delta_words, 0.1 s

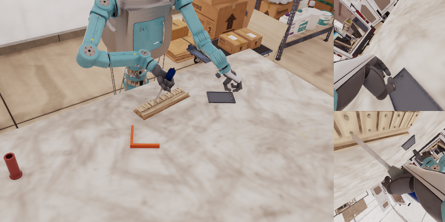R 65 900 1255, 26 3 -97, 88 40 25, 0, tips 37 63 103, 20 35 71, 6 34 71. L 413 1017 1413, -1 100 0, -100 -1 1, 0, tips 18 -36 106, 18 -58 108, 6 -44 74. Base. Camera 1060, 4 64 77, 100 -6 0

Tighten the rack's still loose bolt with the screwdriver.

R left 18 up 7 near 4 tipaway 2 tipright 7t498502499i502511483m500510487 L right 0 open 1t500500500i500500500m500500500
